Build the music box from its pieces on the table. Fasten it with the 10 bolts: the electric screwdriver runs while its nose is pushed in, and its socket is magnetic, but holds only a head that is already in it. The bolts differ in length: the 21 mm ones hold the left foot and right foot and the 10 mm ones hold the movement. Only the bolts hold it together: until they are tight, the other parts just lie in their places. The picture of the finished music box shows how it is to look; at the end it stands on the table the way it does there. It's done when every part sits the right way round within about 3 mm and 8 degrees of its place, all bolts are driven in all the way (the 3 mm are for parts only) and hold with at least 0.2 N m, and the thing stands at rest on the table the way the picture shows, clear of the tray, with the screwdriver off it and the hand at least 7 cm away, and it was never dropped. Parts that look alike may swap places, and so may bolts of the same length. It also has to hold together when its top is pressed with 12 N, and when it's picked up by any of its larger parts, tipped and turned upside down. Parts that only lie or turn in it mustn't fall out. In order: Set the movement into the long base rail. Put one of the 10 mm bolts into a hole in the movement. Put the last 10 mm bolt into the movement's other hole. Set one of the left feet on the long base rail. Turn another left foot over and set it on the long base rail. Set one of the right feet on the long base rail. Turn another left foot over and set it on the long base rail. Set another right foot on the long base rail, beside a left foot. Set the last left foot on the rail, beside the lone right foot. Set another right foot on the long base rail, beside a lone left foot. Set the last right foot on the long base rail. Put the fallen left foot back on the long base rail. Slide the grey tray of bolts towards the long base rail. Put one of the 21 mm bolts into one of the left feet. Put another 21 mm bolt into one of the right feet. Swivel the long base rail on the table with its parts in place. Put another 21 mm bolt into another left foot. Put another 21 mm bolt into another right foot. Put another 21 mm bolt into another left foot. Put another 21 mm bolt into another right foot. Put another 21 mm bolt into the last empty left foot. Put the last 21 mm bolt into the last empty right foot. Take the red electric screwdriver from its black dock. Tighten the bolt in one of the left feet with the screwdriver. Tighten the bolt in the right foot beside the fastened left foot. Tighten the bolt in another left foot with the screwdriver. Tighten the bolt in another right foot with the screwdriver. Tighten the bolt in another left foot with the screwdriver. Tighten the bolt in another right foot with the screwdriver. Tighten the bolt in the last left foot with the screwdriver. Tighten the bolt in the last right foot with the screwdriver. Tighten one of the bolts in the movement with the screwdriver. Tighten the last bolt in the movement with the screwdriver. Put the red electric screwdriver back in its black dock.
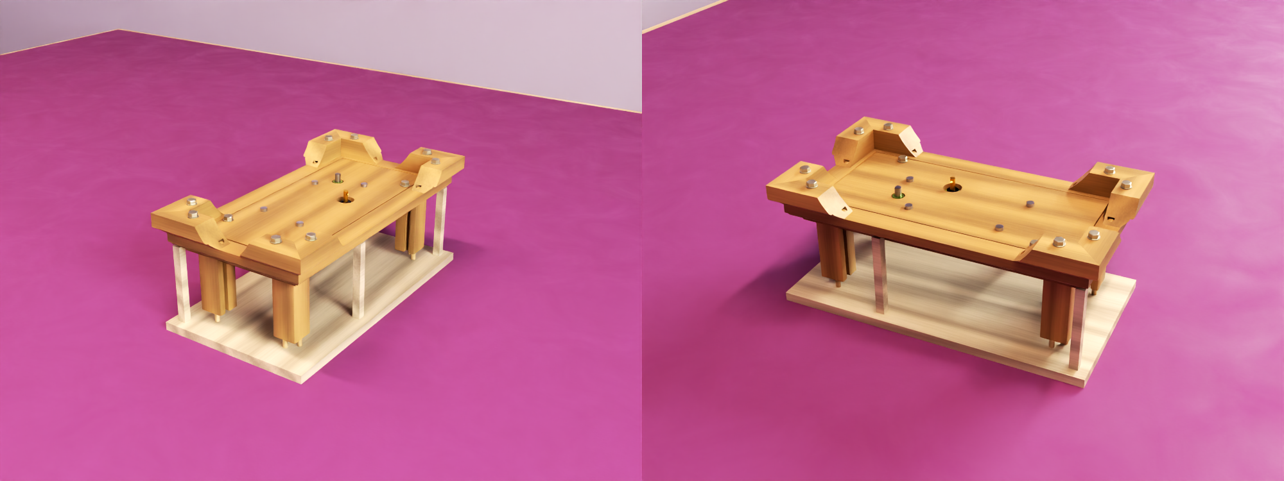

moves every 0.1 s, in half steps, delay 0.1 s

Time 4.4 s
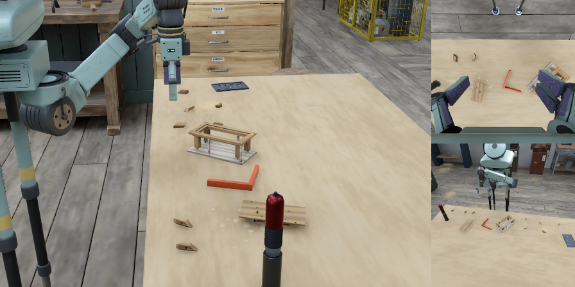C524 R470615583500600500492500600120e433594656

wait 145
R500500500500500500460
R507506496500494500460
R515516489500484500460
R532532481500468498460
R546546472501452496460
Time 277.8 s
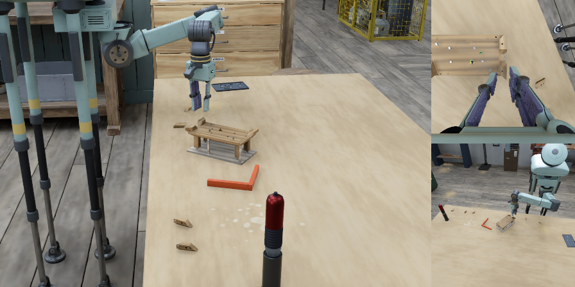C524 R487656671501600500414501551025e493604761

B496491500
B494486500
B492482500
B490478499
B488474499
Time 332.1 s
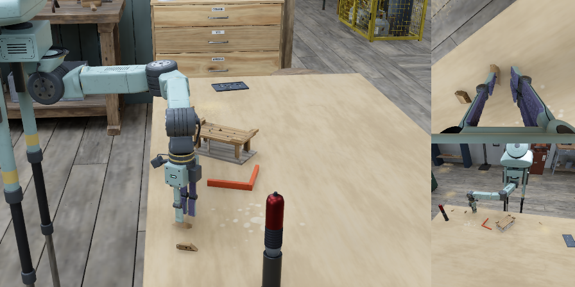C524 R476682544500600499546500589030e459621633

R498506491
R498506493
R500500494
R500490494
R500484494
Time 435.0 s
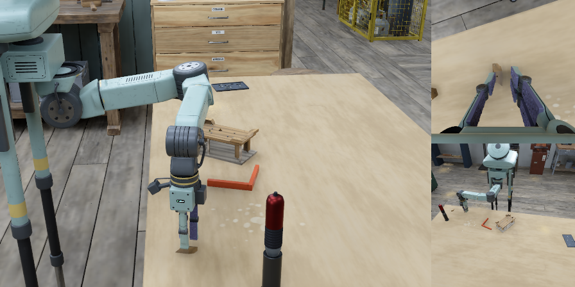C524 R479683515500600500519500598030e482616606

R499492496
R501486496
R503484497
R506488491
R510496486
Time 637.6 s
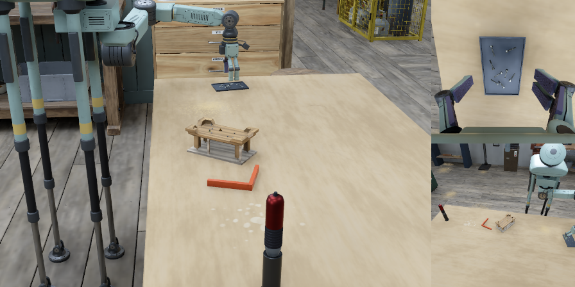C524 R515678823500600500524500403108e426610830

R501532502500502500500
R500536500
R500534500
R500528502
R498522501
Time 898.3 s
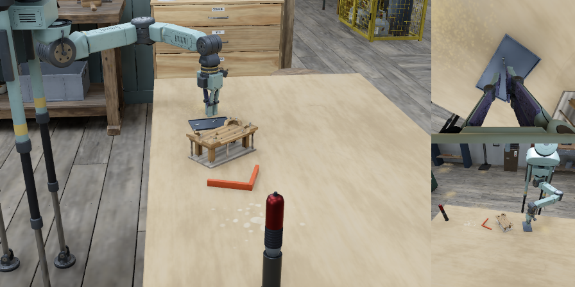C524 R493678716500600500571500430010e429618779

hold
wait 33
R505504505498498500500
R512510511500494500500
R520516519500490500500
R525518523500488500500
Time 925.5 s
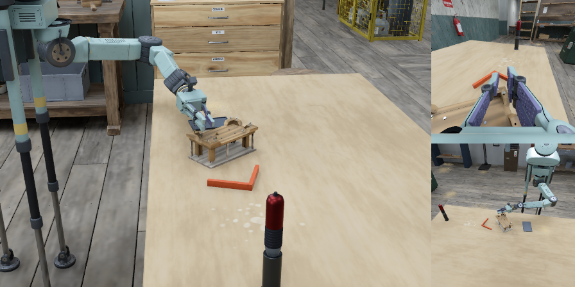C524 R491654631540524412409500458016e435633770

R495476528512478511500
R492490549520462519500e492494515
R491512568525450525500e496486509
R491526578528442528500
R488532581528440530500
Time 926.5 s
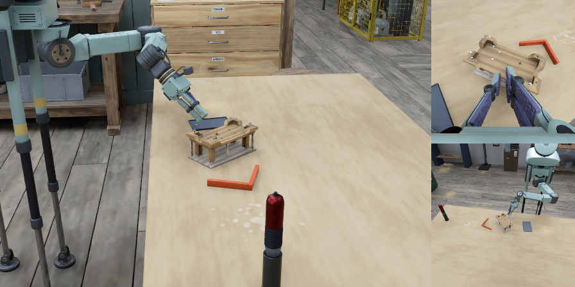C524 R486661664565573477471495404010e437622767

R483534582506440543500
R481534582501440544500
R482532580496440542500
R482534580491438543500
R483534576488440540500e481510532
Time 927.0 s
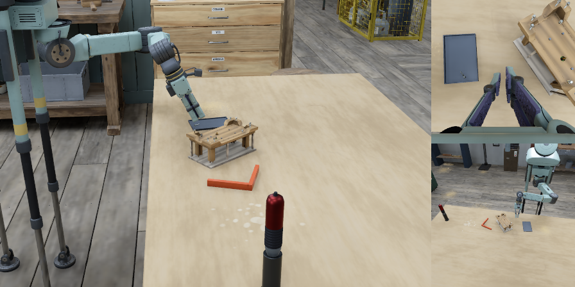C524 R481670685537593505525495403010e436626769

R483534574484442539500e475500541
R486530573482442537500
R488526565484450531500
R491518545488464522500
R494510525495480513500
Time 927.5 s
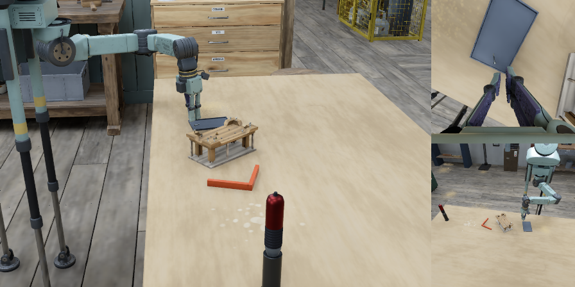C524 R478677703504600501569498427010e429630779

R498504510
hold
hold
hold
hold
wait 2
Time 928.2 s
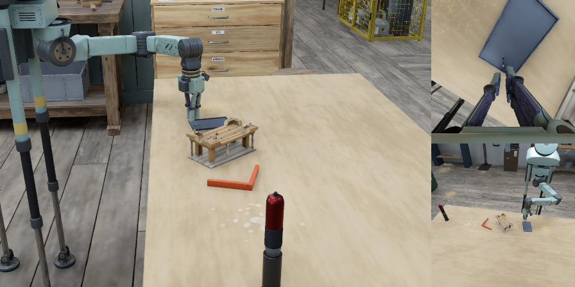C524 R477678705500600500573500431010e429631780

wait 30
R500502502495500505500
R499506504486500513500
R497510505476500523500
R493512504465500530500
R491512504463498532500
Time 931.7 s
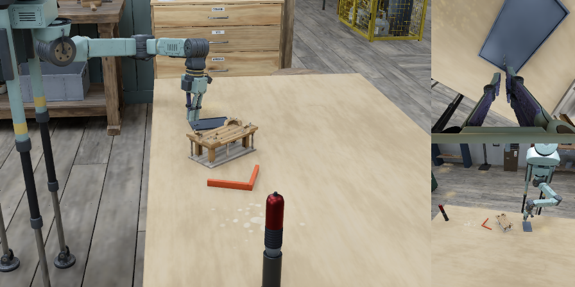C524 R476680706485598485573500431010e426637782

R493514502468498529500
R496514501479500519500
R501512502
R505508505
R506504508
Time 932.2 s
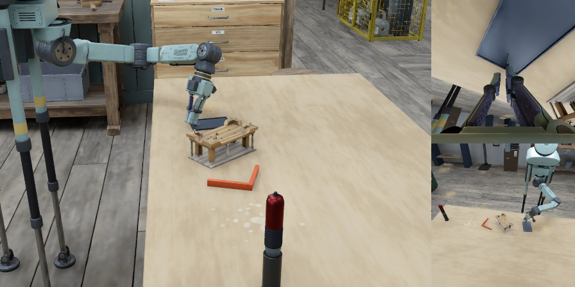C524 R476683707472591469573500432010e424643782

R508502508
R510498511
R510498511
R509500513
R508502510
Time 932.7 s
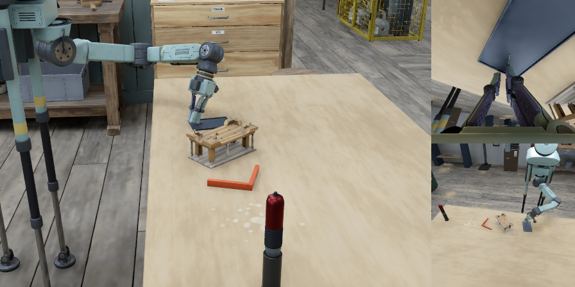C524 R478683709472591469573500432010e425643782

R506502508
R504500507e503484505
R506498508e502476507
R506492508
R503484505
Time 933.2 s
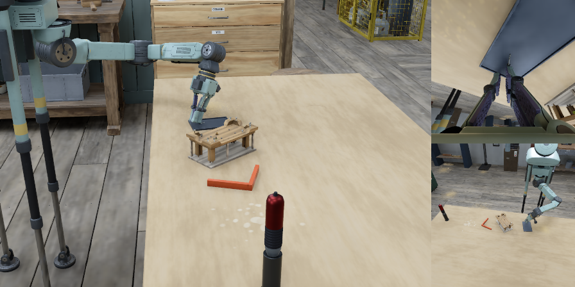C524 R480683711472591469573500432010e425639783

R500484502
hold
R500498500500500502500
hold
hold
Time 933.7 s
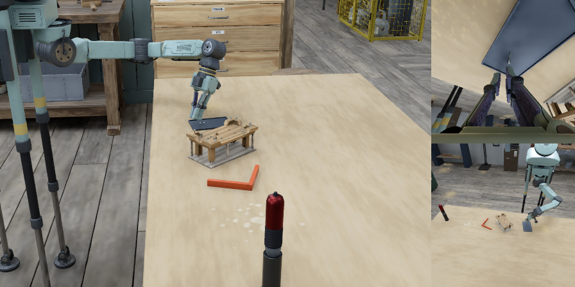C524 R480680712471591469573500432010e425638783

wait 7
R500500500500504498500
R502500500500514498500
R502500500501530496500e516478487
R503500503502550492500e523454481
R507498506504566491500e527434474
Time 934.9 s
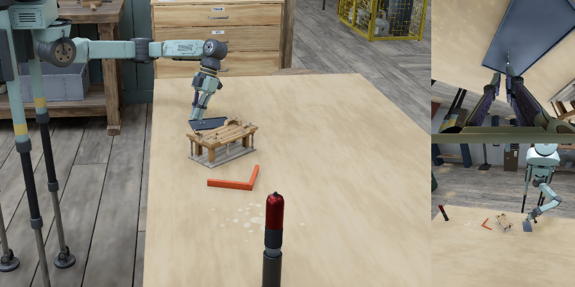C524 R480681712469591474562499422010e428634781

R509496506504572491500e529440468
R509498506502574490500e524442469
R507498506501572490500
R508494508501574488500e511456480
R506502508501574490500e508456484
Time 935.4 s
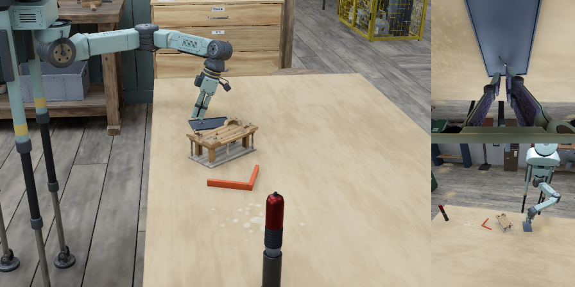C524 R482680713468595497502498400010e433621773

R509500506499572489500
R509498506496574491500
R509502506494572490500
R511500507494572490500
R509498506494574492500
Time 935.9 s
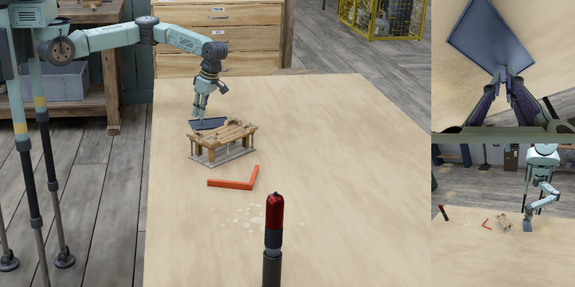C524 R485680715480597512440498420010e434615773

R507496504493574494500
R507496504491572494500
R509498504489574495500
R509498506490572498500
R509500504490572499500
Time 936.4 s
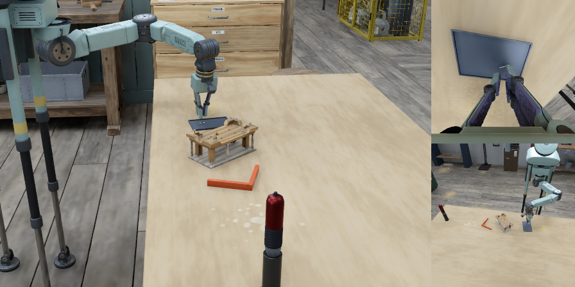C524 R487679716495599513403498475010e431615777

R509500506490572499500
R507500506489574501500
R507498506489574501500
R507498504489572501500
R507498504491566502500
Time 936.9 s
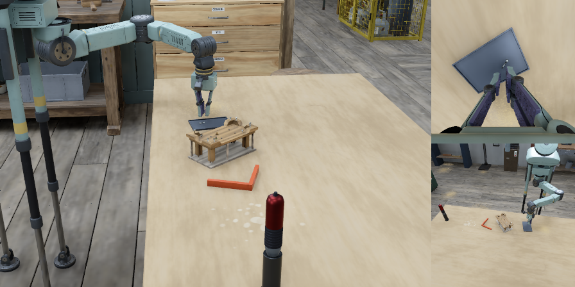C524 R489679718500600505408498540010e427617782

R505498503493552502500
R504498501494534500500
R502500500496516501500
hold
hold
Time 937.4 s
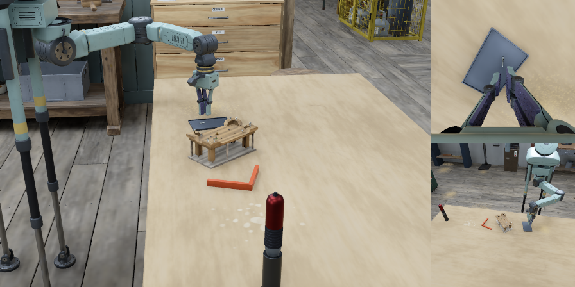C524 R490679718500600500427500568010e427618783

hold
hold
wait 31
R497502495500502500500
R490506489500504500500
R482512481500506500500
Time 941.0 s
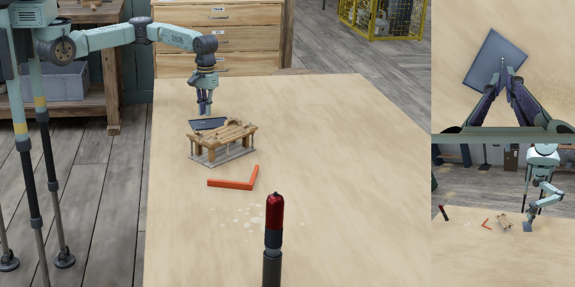C524 R489679717500600500428500569010e427618783

R476516473500506500500
R474520471500506500500
R477522476500506500500
R486520482
R494516490500496500500
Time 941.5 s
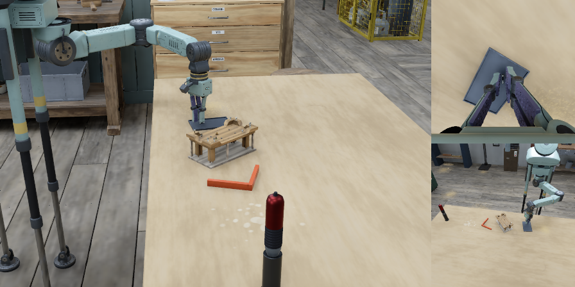C524 R484684711500600500431500572010e427620782

R501512494500490500500
R503508497500488500500
R502506499500490500500
R500506500
R500506500
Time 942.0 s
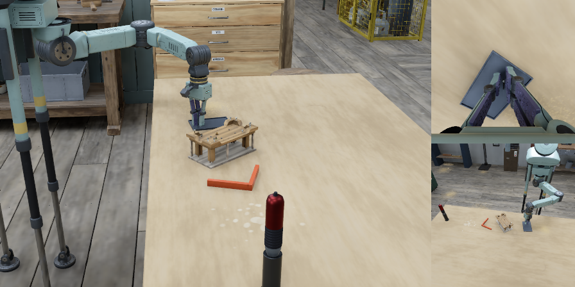C524 R484686710500600500426500567010e428621781

hold
R500506500500500500495
R500506500500500500495
R500506500500500500495
R500506500500500500493
hold
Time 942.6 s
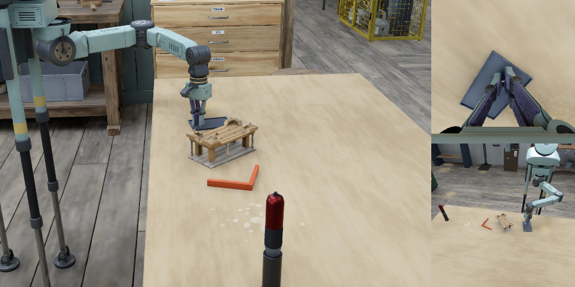C524 R484686710500600500426500567006e428621781

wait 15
R500504500
R500496500
R500484500
R499460489495494503500
R499440473487486509500
R498438450476476514500
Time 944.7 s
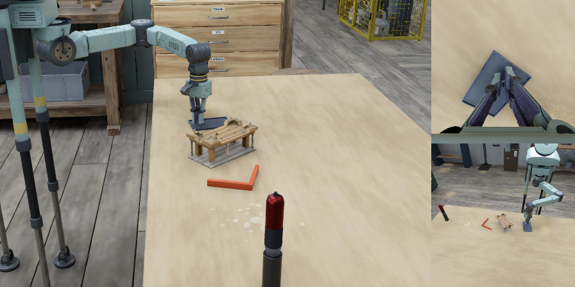C524 R483681709499600498424501565006e428619781

R499444430466466520500
R496450418459462523500
R495452414455460522500
R492462409452458519500
R491474403449456516500
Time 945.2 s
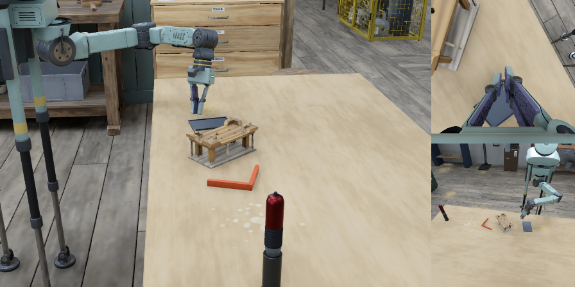C524 R482667690487592464407502537006e430625778

R492486399446454511500
R497494398445454507500
R498490402446454501500
R496484400445454498500
R497476404444454492500e469586500
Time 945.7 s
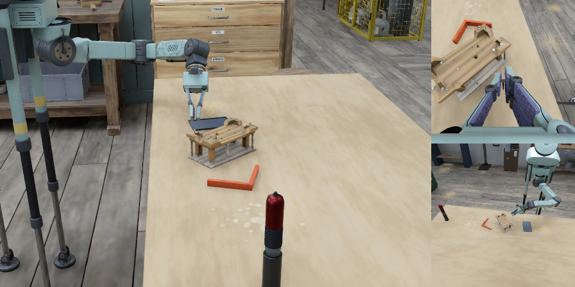C524 R481663664504565424400502496006e424645781

R499472405445456488500
R497474415450458487500e475590475
R493482428455464489500
R492500451469476492500
R493516478
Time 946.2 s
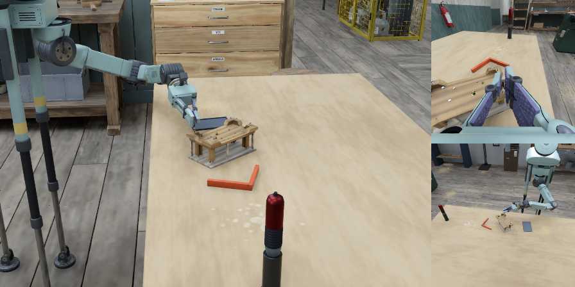C524 R480658642538527411408500461006e418669774

R497516497497498497500
hold
hold
hold
hold
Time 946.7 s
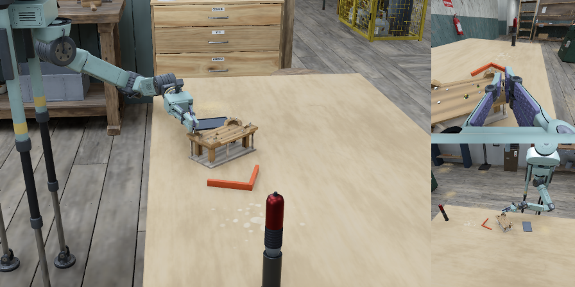C524 R480660641540524412409500459006e416671773

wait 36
R500504500
R502508500
R504508501
hold
R502502499
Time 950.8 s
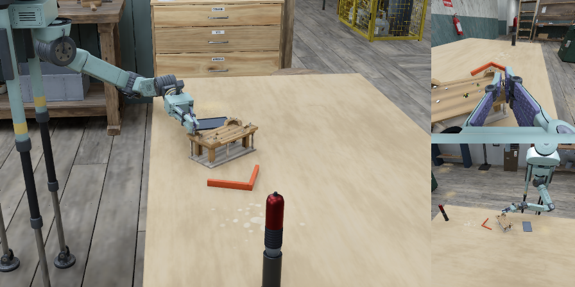C524 R480661641540524411409500459006e416672773

R502504499
hold
R500504500
hold
R500506500
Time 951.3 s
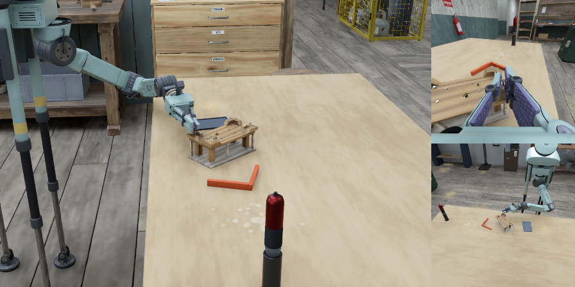C524 R480662641540524412409500459006e416672773

hold
hold
hold
hold
hold
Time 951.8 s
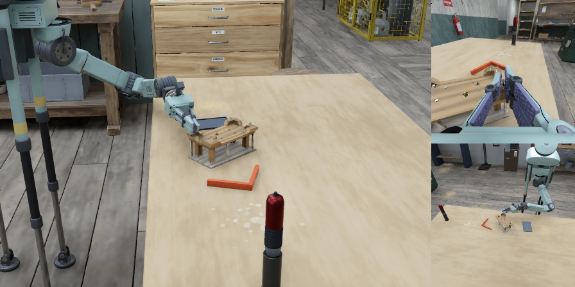C524 R480663641540524412409500459006e416672773

hold
hold
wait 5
R500500500500500500514
R500500500500500500503
hold
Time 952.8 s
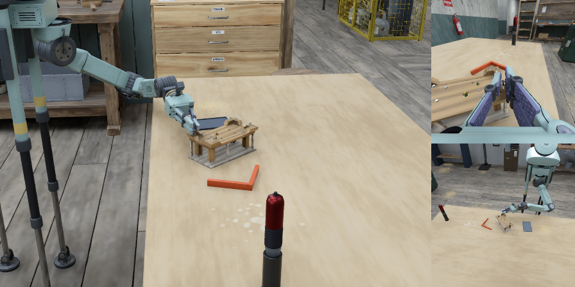C524 R480663641540524412409500459009e416672773

R502498500
hold
hold
hold
hold
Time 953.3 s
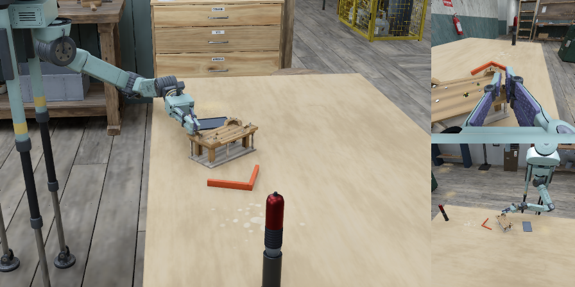C524 R481662641540524412409500459009e416672773

R500500500500500500507
hold
hold
hold
hold
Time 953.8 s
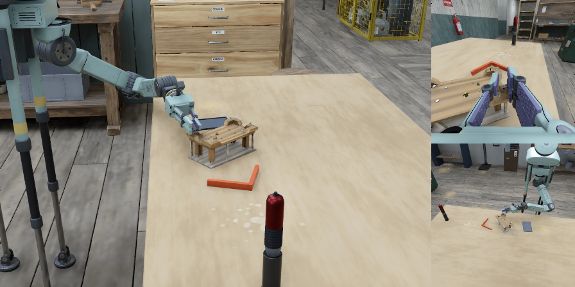C524 R481662641540524412409500459016e416672773

R500492500
R500484502
R499476504
R499470506
R499470506
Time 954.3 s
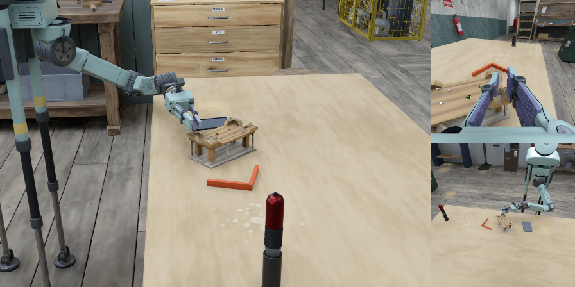C524 R481658642540524412409500459016e417670773

R499476506e506482508
R499488504
hold
hold
hold
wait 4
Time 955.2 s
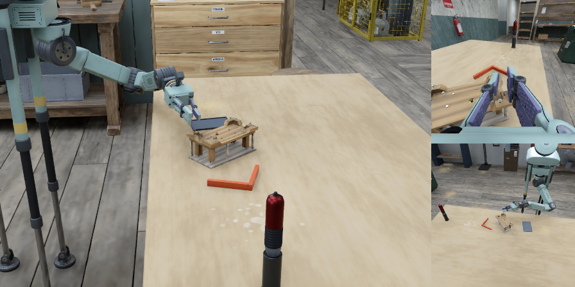C524 R480655643540524412409500459016e418668775

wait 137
R500500500502500500500
R506500500509500504500
R516500502520500509500
R530500503533500515500
R540502504543500519500
R547504503548500522500
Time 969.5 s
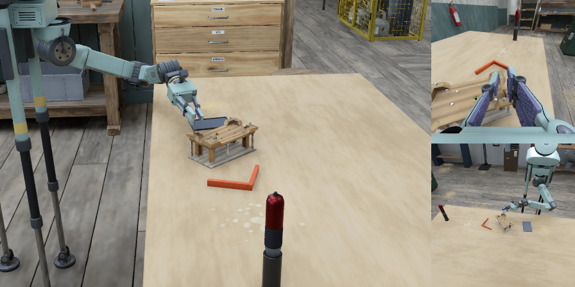C524 R485655643538542417409500459016e428651772

R546504505548500522500
R546502507548500522500
R541504508548498522500
R541500508548498522500
R543498509548500520500
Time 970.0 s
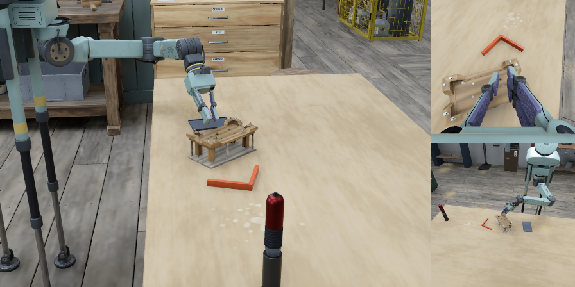C524 R496656645525579444409500459016e442625756

R543500509548500520500
R542502506548500520500
R540500504548498520500
R538500505547498520500
R532502506539500516500
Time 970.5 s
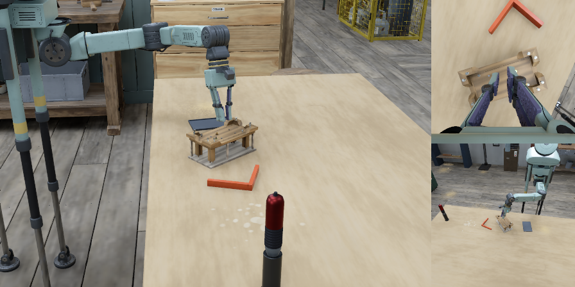C524 R507656646508598482409500459016e446610722

R524504504530500512500
R516504504517500504500
R508502502508500500500
hold
hold
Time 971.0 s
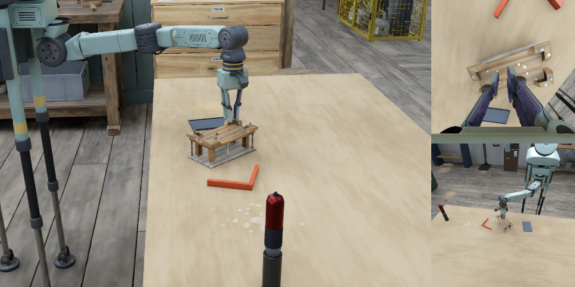C524 R511656647500600500409500459016e443608704

hold
hold
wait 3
B501499500
B501496500
B502493500
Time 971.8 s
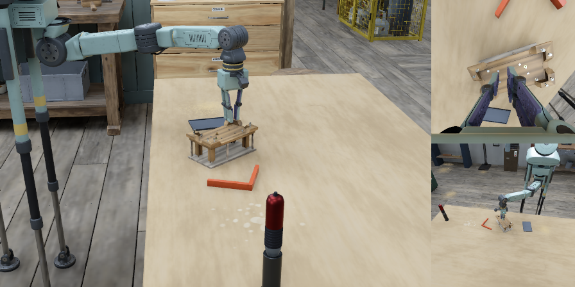C524 R512656647500600500409500459016e443608704

B503491500
B504488500
B505485500
B506483500
B506481500
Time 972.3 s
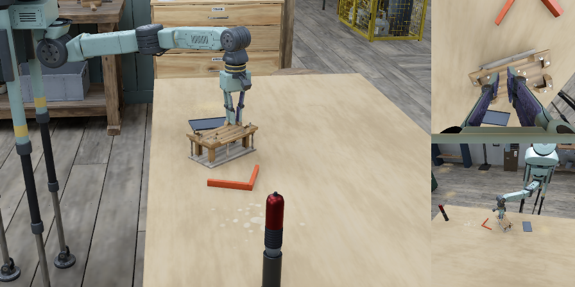C524 R514656641500600500409500459016e446608698

B507478500
B508476500
B509474500
B509471500
B510469500
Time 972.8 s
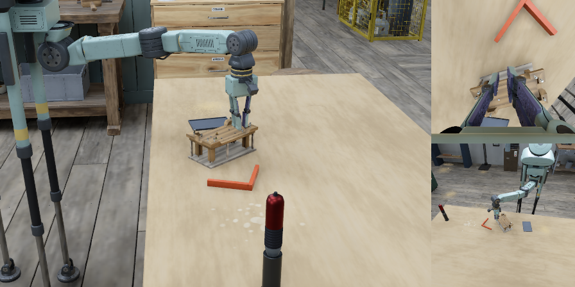C524 R518656629500600500409500459016e450608685

B511467499
B512465499
B512464500
B512463500
B513460500
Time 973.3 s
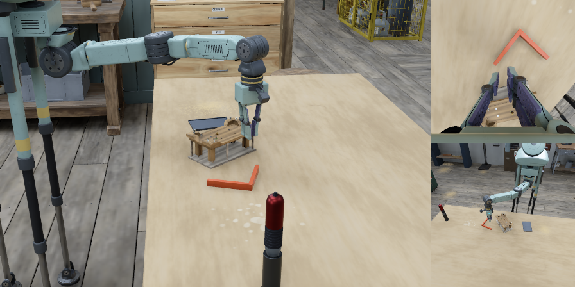C524 R525656611500600500409500459016e457608667

B514458500
B514457500
B515456500
B515456500
B515454500
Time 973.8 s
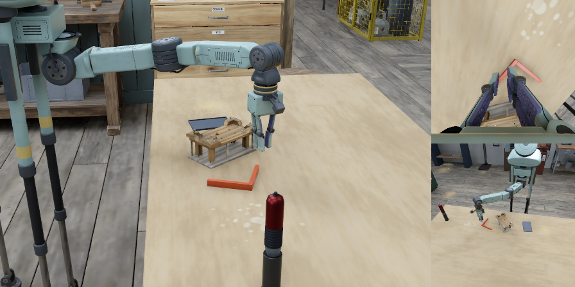C524 R533656589500600500409500459016e465608644

R500502500 B515454499
B515453499
B516452500
B516451500
B516452500
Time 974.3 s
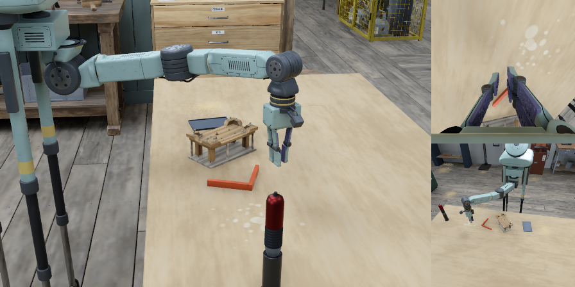C524 R542656565500600500409500459016e474608620

B516453500
B516452500
B515453500
B515453500
B515454500
